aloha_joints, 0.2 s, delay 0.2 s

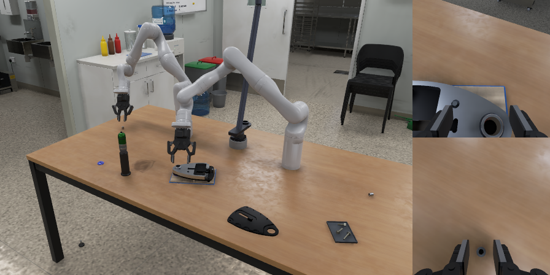R joints -107 47 -18 99 -19 57 135, 170 -721 75, 49 29 -82, 50 -87 0, 28. L joints 96 60 47 87 5 47 -98, 432 -78 86, 61 33 -72, 48 -88 -1, 65. Camera 1561 783 844, -77 -49 -42, -54 84 0
[1.667, 1.051, 0.823, 1.519, 0.094, 0.826, -1.709, 0.76, -1.861, 0.817, -0.317, 1.726, -0.334, 0.990, 2.361, 0.33]

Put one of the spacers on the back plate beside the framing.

[1.608, 0.954, 0.835, 1.709, 0.060, 0.754, -1.704, 0.32, -1.861, 0.817, -0.317, 1.725, -0.334, 0.990, 2.361, 0.33]
